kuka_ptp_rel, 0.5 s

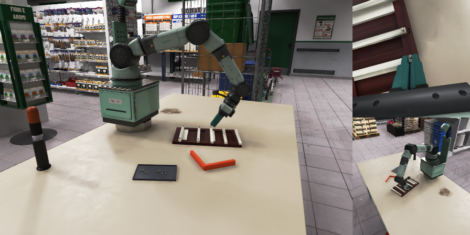R joints -10 68 10 79 -8 66 11, 421 103 49, -52 -12 -84, -21 98 -1, 6. Camera 700 -980 450, -39 86 -32, 91 41 0

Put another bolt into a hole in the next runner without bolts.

PTP_REL {A1 0.06, A2 0.96, A3 -0.13, A4 -1.00, A5 -0.10, A6 0.04, A7 -0.22}
GRIP(0.0)
